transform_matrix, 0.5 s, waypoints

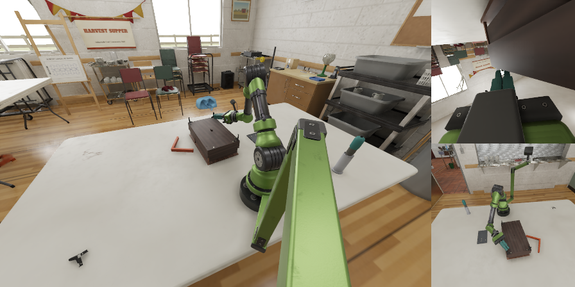R 377 -384 120, 96 -13 -25, 14 99 0, 6. Camera 16 421 561, 33 -73 -60, -91 -41 0
matrix: -0.244 0.138 0.960 0.377 0.032 0.990 -0.134 -0.384 -0.969 -0.002 -0.246 0.120; gripper: 0.006

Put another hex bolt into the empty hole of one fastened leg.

matrix: -0.245 0.149 0.958 0.376 0.037 0.989 -0.144 -0.383 -0.969 0.000 -0.247 0.118; gripper: 0.000
